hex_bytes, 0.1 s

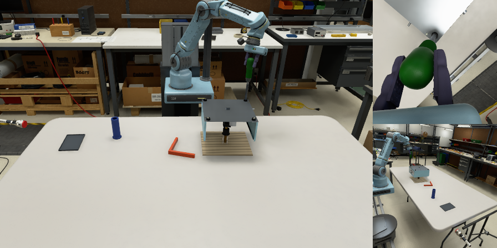R 301 417 1360, -24 93 -29, -78 0 62, 34. Base. Camera 811, 0 49 87, 100 -1 0

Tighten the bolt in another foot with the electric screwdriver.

8308047E6800800800FE7800800800
